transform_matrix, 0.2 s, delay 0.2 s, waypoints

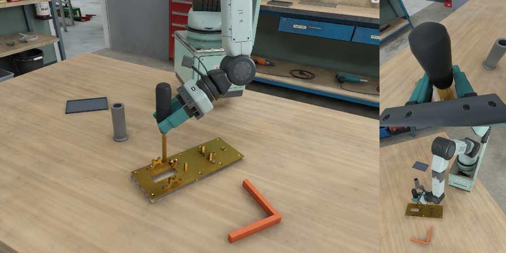R 268 382 148, 85 0 -53, 2 -100 2, 41. Camera 400 960 506, -28 -80 -53, -95 31 4
matrix: 0.534 0.016 0.845 0.268 0.023 -1.000 0.005 0.382 0.845 0.017 -0.534 0.148; gripper: 0.041

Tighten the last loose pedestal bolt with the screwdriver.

matrix: 0.537 0.008 0.843 0.269 0.016 -1.000 -0.001 0.381 0.843 0.015 -0.538 0.145; gripper: 0.001
